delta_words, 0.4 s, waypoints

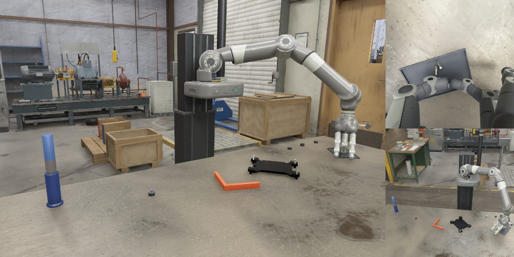R 730 411 1305, -3 100 -5, -44 -5 -90, 2, tips 0 -15 158, 30 117 163, 0 11 160, -30 114 166. Base. Camera 426, 0 22 98, 100 0 0

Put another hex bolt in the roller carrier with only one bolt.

R left 40 up 51 near 20 tipnear 2 ccw 6 tipright 6 close 2t500502499i500490506m500497498r500494504
